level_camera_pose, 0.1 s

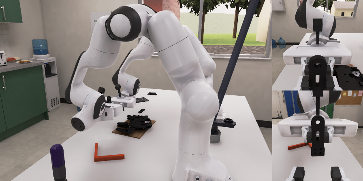R -131 399 1136, -34 0 -94, -94 0 34, 39. L -151 369 1079, 34 0 94, 94 0 -34, 21. Camera 545, 0 26 96, 100 1 0
R467600534466500406406500534039 L462592520534500594594500466021

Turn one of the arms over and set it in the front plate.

L462592520534500594594500466017
